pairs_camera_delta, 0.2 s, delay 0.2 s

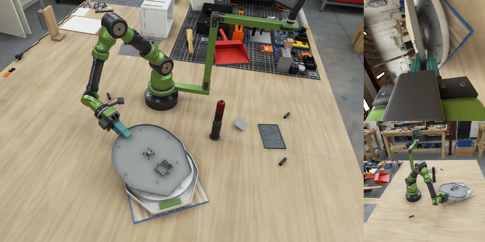R -217 59 1057, 72 68 -14, -32 50 80, 15. Camera 896, 5 -71 -70

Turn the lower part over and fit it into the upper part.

position x=+34 y=-39 z=-73 rotation rx=+8.4 ry=-7.9 rz=+7.9 grip=-15
